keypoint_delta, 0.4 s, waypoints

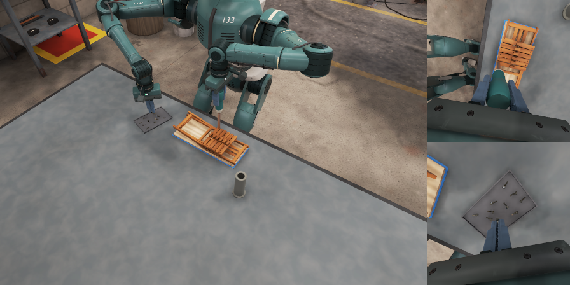R -274 895 952, 3 100 -1, -98 3 -19, 2. L 22 743 846, 1 100 0, -56 1 -83, 34. Base. Camera 1704, 0 76 65, 100 0 0

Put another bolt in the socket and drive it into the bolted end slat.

R537461478538490482550494475 L501503500517501528479501472 B500500500
